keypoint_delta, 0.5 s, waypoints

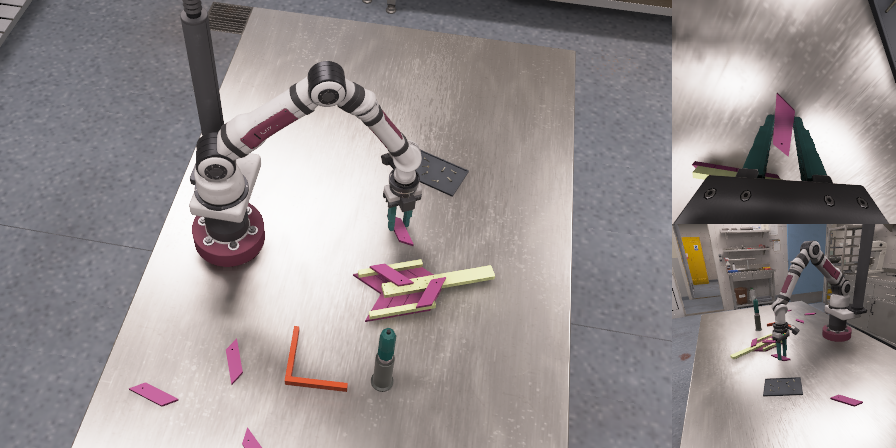R 168 1498 1122, 0 100 0, 95 0 33, 27. Camera 1514, 1 80 60, 100 -1 0

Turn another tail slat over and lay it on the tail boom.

R502472489507499500495499501
